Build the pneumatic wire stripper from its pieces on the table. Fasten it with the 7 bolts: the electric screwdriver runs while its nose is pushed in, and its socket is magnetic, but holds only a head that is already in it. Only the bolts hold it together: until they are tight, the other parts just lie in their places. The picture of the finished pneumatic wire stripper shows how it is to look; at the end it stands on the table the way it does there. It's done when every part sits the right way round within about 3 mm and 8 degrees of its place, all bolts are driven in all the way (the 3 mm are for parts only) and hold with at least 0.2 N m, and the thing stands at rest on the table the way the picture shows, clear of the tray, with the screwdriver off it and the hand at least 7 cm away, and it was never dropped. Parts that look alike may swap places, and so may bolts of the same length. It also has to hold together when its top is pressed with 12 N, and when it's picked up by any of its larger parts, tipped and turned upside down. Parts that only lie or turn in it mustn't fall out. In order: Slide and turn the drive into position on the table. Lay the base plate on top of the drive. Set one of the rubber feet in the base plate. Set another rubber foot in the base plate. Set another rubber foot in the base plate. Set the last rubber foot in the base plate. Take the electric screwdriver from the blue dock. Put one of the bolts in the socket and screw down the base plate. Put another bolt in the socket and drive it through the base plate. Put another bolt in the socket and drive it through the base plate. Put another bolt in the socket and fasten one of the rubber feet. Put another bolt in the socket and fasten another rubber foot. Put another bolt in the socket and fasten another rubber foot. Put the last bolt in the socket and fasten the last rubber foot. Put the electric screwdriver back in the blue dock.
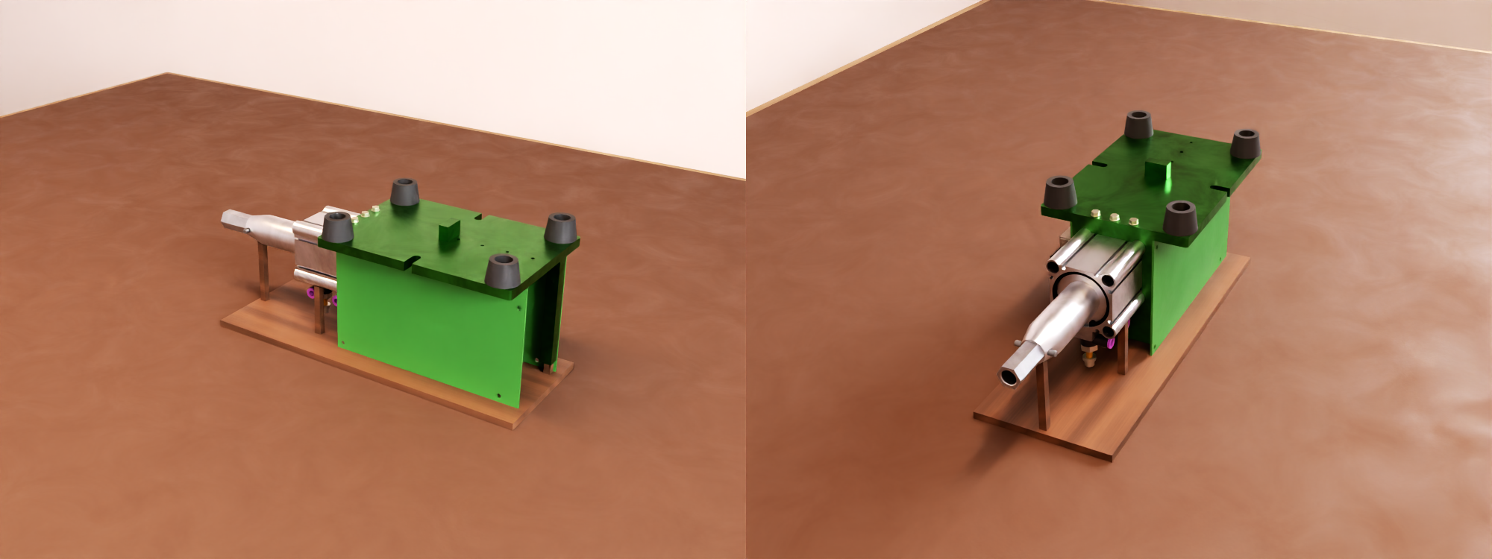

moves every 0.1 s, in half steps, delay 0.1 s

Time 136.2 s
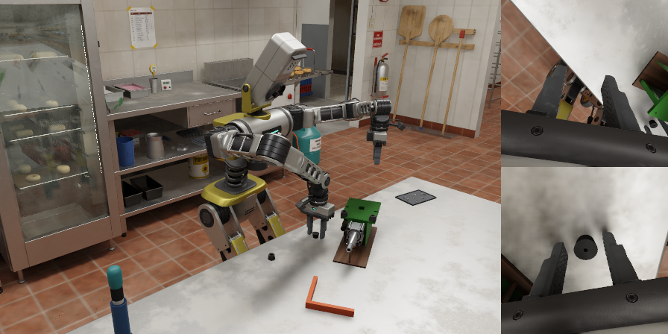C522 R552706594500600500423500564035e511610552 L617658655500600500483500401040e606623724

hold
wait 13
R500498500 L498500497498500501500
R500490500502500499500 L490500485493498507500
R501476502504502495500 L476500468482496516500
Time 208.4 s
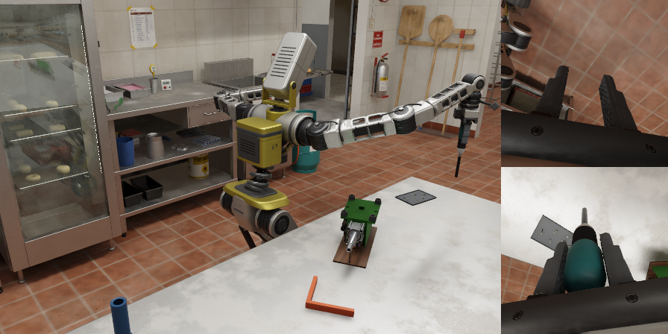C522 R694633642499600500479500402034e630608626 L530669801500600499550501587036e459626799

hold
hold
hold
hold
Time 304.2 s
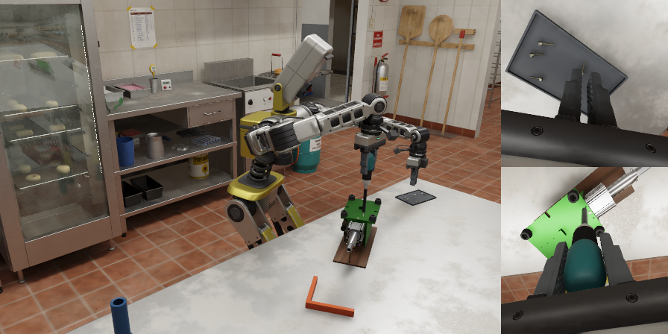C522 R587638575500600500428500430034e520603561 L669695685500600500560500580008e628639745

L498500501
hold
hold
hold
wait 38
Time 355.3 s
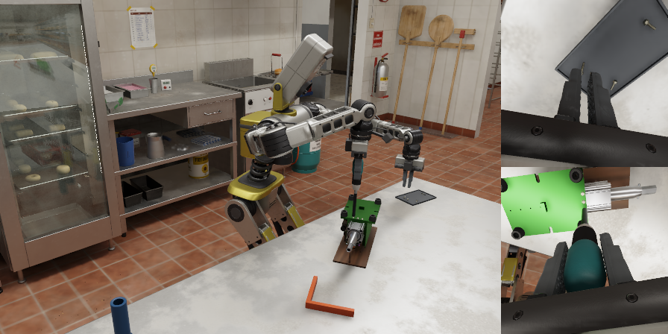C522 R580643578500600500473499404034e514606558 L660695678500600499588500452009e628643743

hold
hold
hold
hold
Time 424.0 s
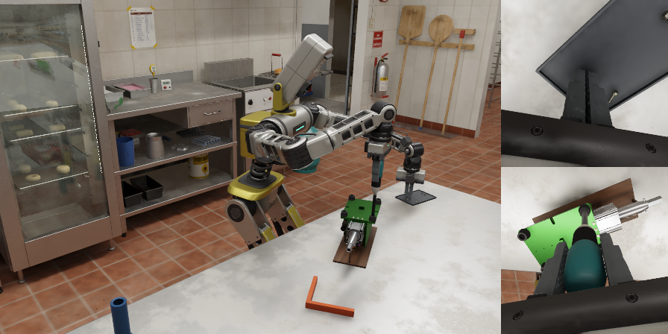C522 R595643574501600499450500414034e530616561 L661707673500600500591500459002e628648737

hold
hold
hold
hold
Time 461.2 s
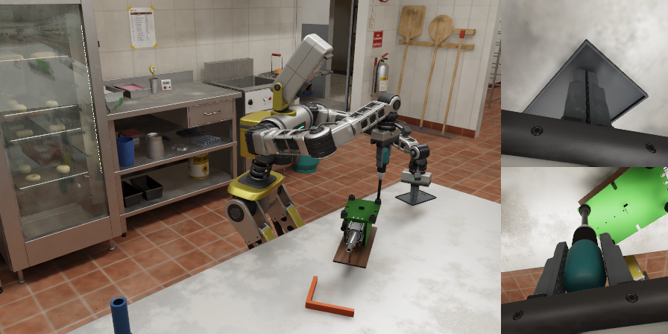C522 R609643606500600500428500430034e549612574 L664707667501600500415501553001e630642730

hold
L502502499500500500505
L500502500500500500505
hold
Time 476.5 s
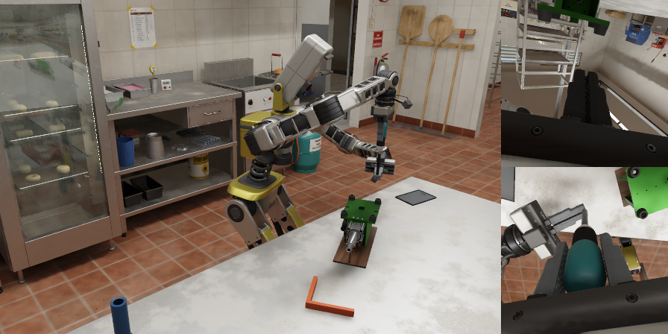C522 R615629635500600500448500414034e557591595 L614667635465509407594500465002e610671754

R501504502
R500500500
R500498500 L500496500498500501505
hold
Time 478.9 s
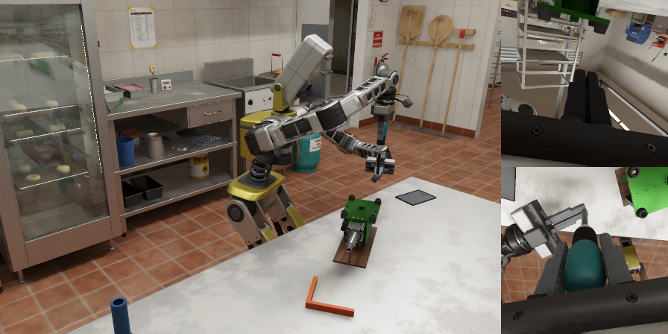C522 R615628636500600500448500414034e559595595 L614666635465509407594500465002e610671754

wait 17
R500502500
Re497492503 L500498500500500500516
R500500500
hold
L501502506
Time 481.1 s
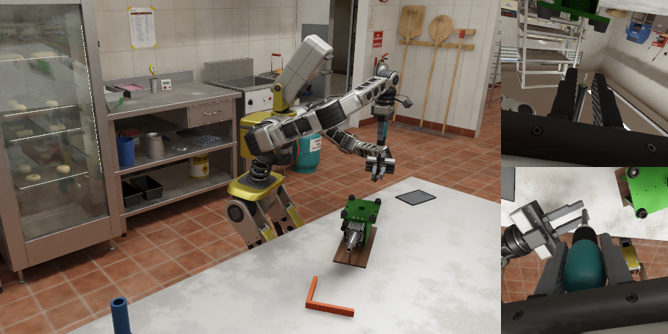C522 R615628636500600500448500414034e559595595 L614666635465509407594500465018e610671754

L505500515
L512498532501500497500
R498498501500498500500e496488500 L523500547503500492500
R490498493500494500500e485482491 L540504561510504478500
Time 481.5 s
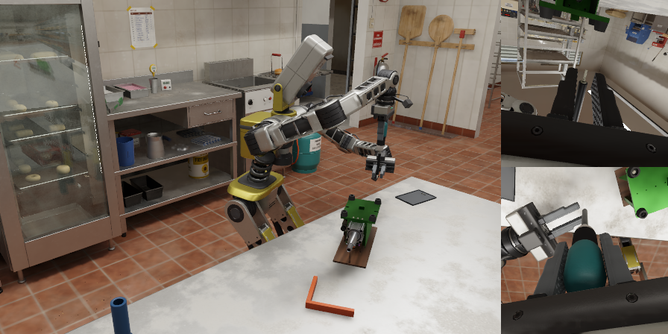C522 R615628636500600500448500414034e559595595 L615666639465509407594499465018e609670757

R478498484500490500500 L557510569518508462496
R463502470500482500500 L571518567524514446500
R450502461500476500500 L581526561530518434500
R441504454500472500500e449494444 L588534557534524433500
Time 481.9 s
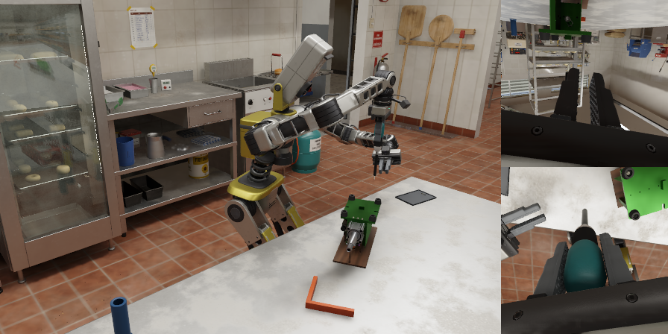C522 R610628632501600500456500410034e555593590 L627668653465529411589479458014e611661764

R438506453499470503500e439486446 L592536556536528434500
R439508455499470503500 L595536552537534436500
R441512456501470502500 L597536551539540439500
R451516463500470500500 L599538551539544446500
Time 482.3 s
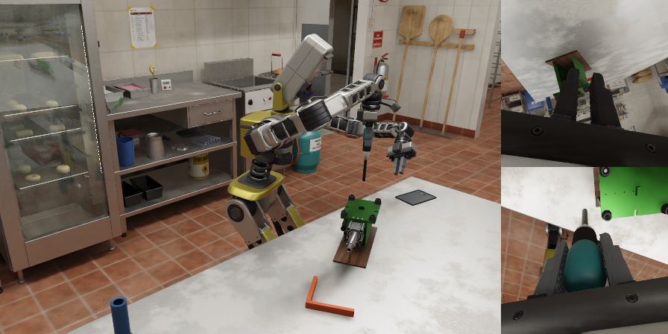C522 R597630622500600500476500403034e543592578 L646675665472566430560455434014e618653759

R462520469500472500500 L598540549541546449500
R476518480500480500500 L597544547545550452500
R486512489501488502500 L594548544546554456500
R494506496499492503500 L580548539545552463500
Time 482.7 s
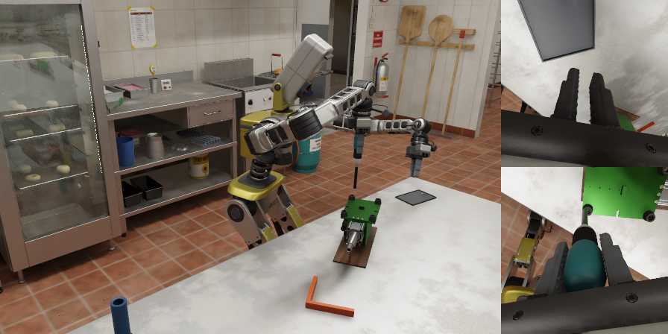C522 R589634616501600500495500400034e535597570 L667683675484591462516465408014e626647746

L565548535542548471500
L545538524532538479500
L527526512522526486500
L512516503514514492500
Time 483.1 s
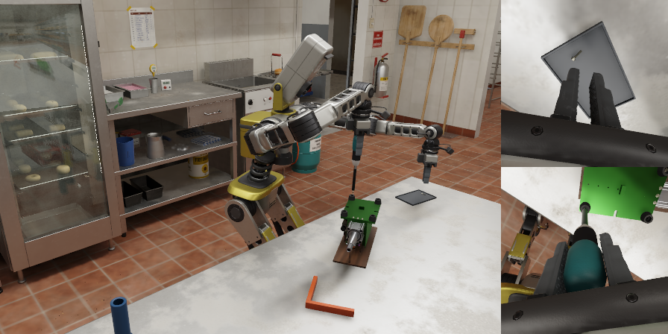C522 R588635615499600500499500400034e535598570 L682693683497600494478493403014e629643734

hold
hold
hold
hold
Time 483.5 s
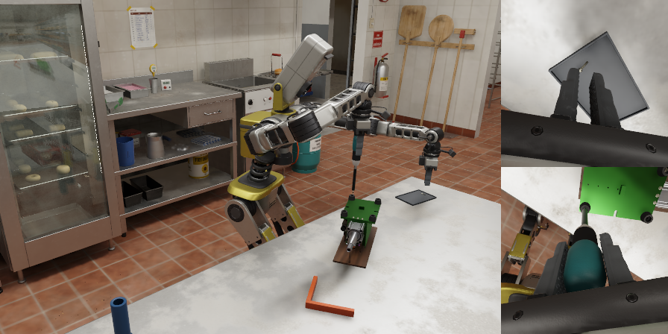C522 R588635615499600500499500400034e535598570 L683695684500600500472500404014e629643732

hold
L500500500
hold
L500500500500502500500
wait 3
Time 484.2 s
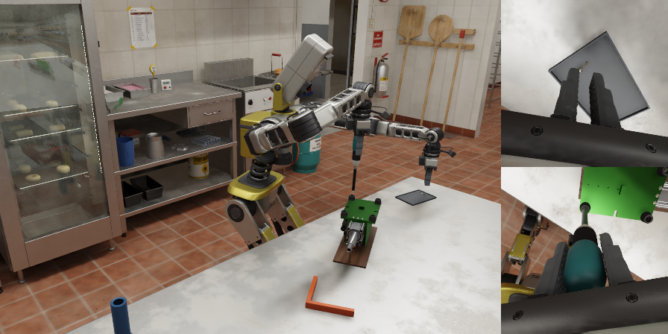C522 R588635615499600500499500400034e535598570 L683695683500600500471500404014e629643732

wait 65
R497504499
R496510500
R496512500
R497510499
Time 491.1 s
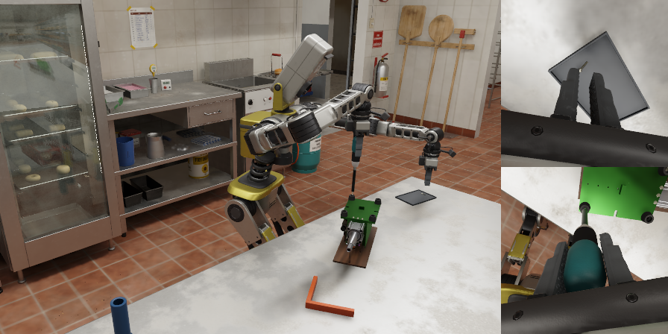C522 R588637615500600500499500400034e535598569 L683695683500600500471500404014e629643732

R498506501
hold
R500502500
R500502500
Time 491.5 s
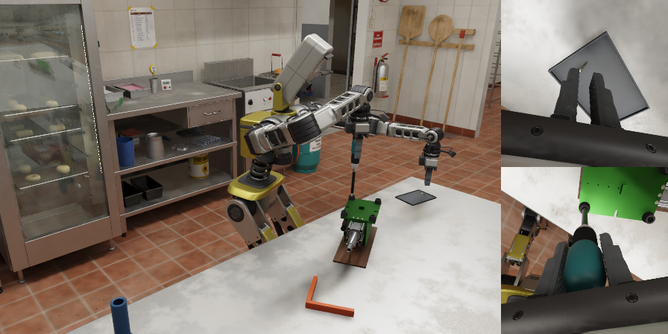C522 R587638615499600500499500400034e535599569 L683695683500600500471500404014e629643732

R500502500
R500502500
R500502500
R500502500
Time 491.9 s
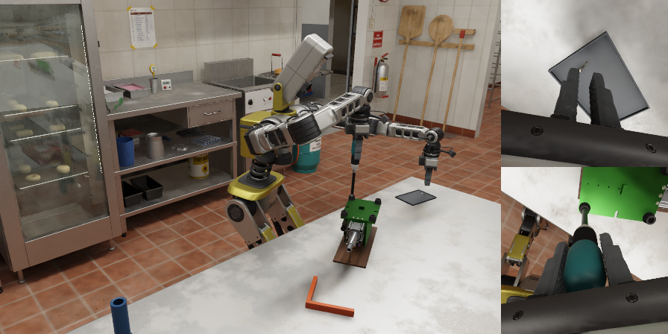C522 R587639615499600500499500400034e535599568 L683695684500600500471500404014e629643732

R500502500
R500502500
R500502500
R500502500
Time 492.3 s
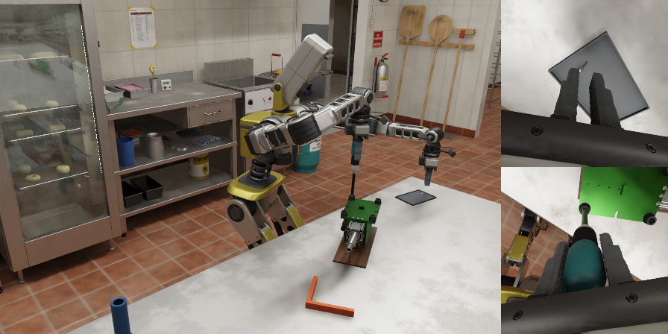C522 R587640615499600500499500400034e535600568 L683695683500600500471500404014e629643732

R500502500
R500502500
R500502500
R500502500
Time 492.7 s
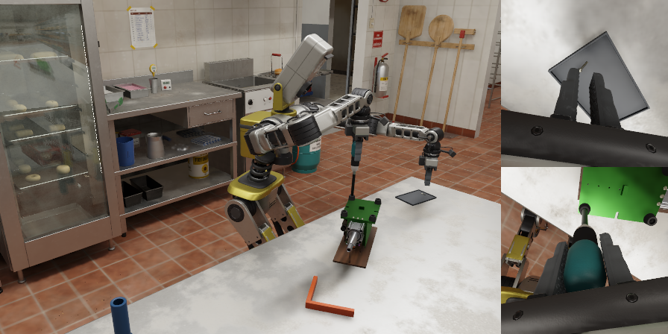C522 R587640615499600500499500400034e535600568 L683695683500600500471500404014e629643732

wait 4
Re539590494
hold
R501502497502502499500
hold
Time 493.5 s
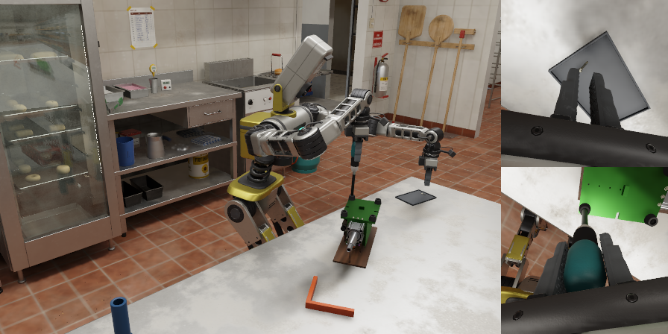C522 R587641615499600500499500400034e540611568 L683695684500600500471500404014e630644732

hold
hold
hold
hold
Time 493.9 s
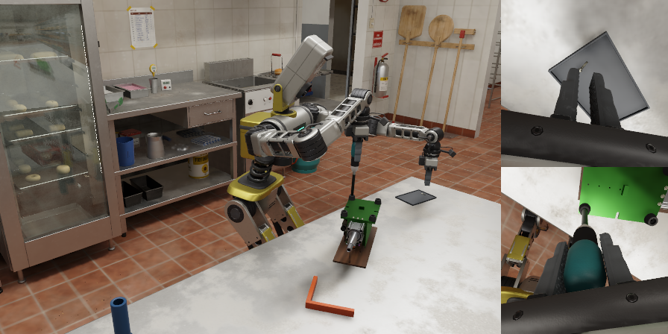C522 R587641615500600500498500400034e540612567 L683695684500600500471500404014e630644732

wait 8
R500502500
R500506500
R500508500
R502508499
R502508499
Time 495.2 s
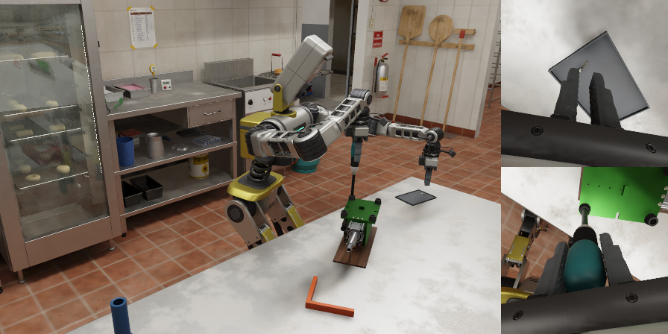C522 R587641615500600500498500400034e540612567 L683695684500600500471500404014e630644732

R502508499
R500510500
hold
hold
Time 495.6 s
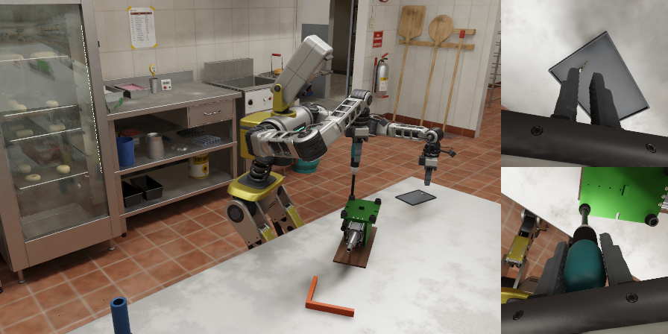C522 R587642615500600500498500400034e540612567 L683695684500600500471500404014e630644732

R502508499
R502510499
hold
hold
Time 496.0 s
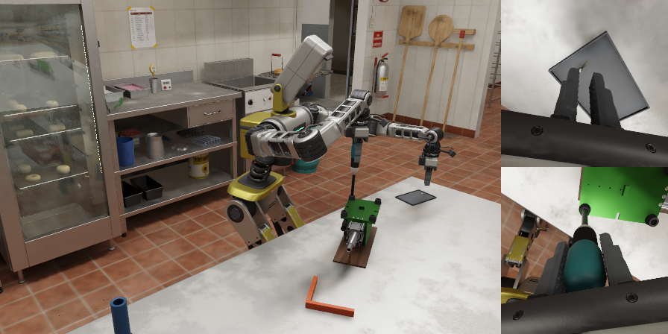C522 R587642615500600500498500400034e540612567 L683695684500600500471500404014e630644732

hold
R500510500
hold
hold
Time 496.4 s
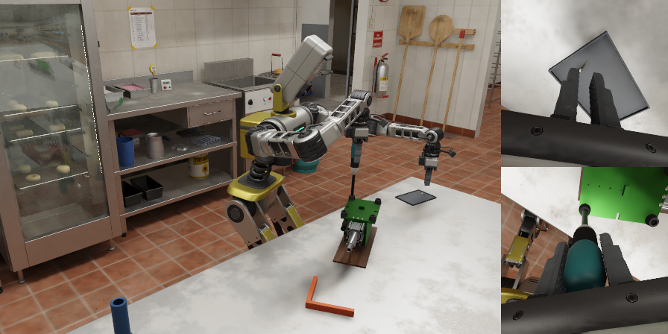C522 R587642615500600500498500400034e540612567 L683695684500600500471500404014e630644732

R502510499
hold
hold
hold
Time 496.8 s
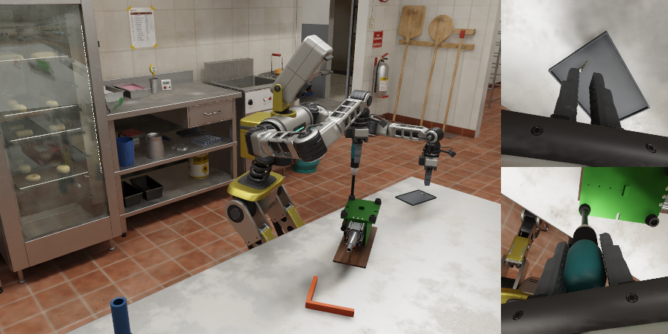C522 R587642615500600500498500400034e540612567 L683695684500600500471500404014e630644732

hold
hold
Re521552504
hold
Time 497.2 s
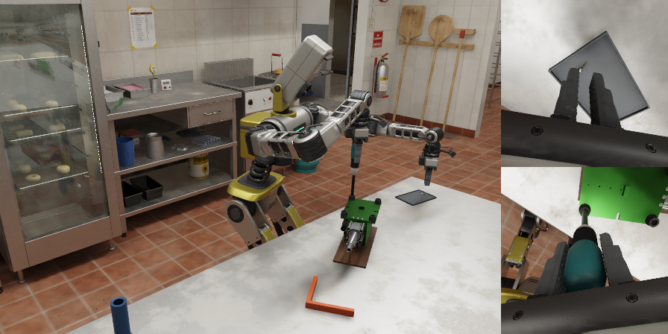C522 R587642615500600500499500400034e540612567 L683695684500600500471500404014e630644732

R502512499
hold
R500508500
R502508499
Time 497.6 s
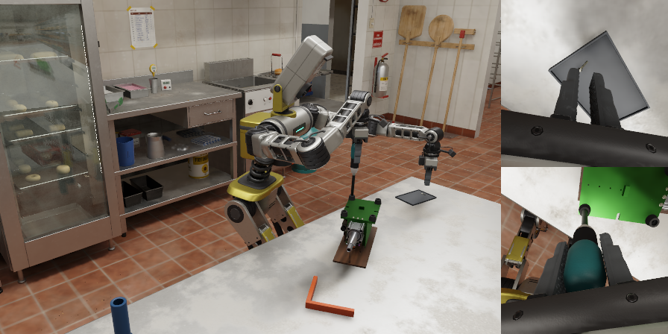C522 R587642615500600500499500400034e543618568 L683695684500600500471500404014e630644732

R502510499 L500502500500500500496
L496506502500504500500
L493514505500510500500
L490526507500520500500
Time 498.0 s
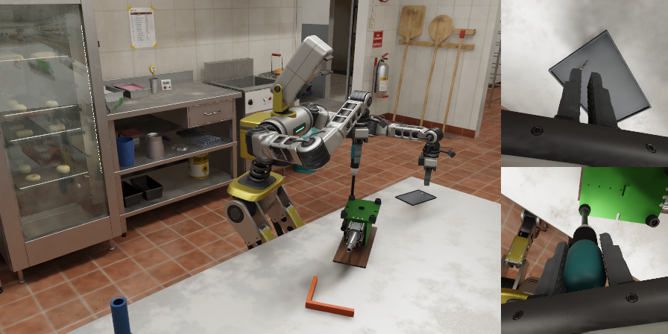C522 R587642615500600500499500400034e543618568 L683695684500600500469500405009e629644732

L487536510500526500500
L487538510500524500500
L488536507500518500500
R502510499 L493528503500512500500
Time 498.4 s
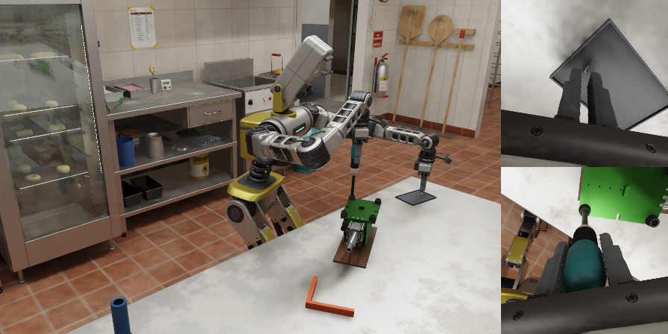C522 R587643615500600500499500400034e543619568 L680703686500600500453500412009e628647736

L498522501
L502514499
L499510498
hold
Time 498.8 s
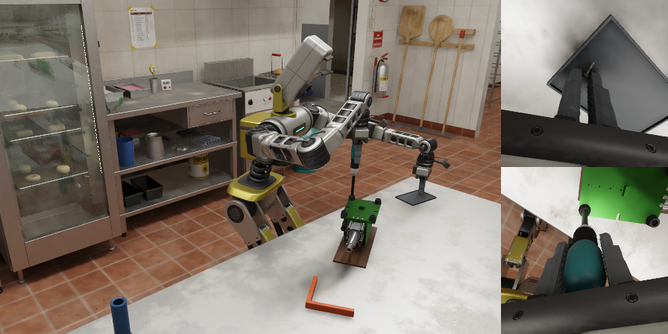C522 R587643615500600500499500400034e543619568 L679707686500600500450500413009e628649737

hold
R500510500
L502500499500500500497
hold
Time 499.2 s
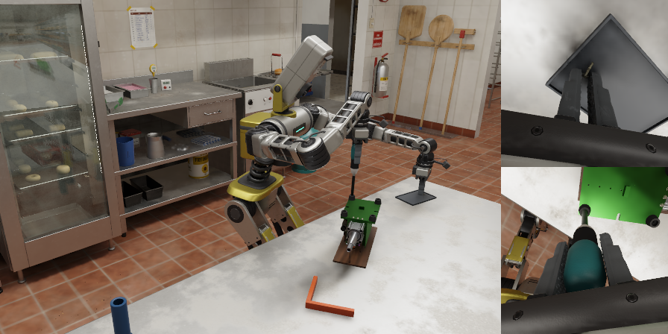C522 R587643615500600500499500400034e543619568 L679707686500600500450500413007e628649737

hold
hold
R502510499 L497500499
L494500496
